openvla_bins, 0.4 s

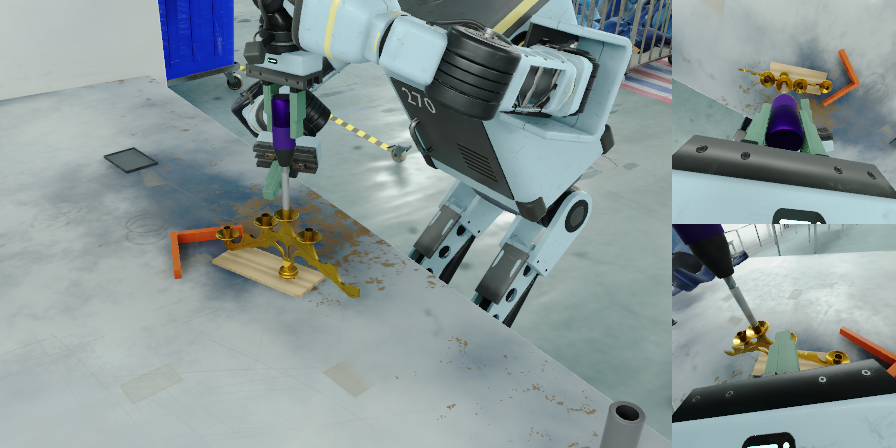R -110 -56 1234, -26 73 -63, -96 -14 24, 0. L -78 -149 1118, -1 89 46, -80 -28 53, 36. Base. Camera 1442, 1 -88 -48

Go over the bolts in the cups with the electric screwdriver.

128 128 128 128 128 128 0 130 130 125 128 128 128 1 128 128 128
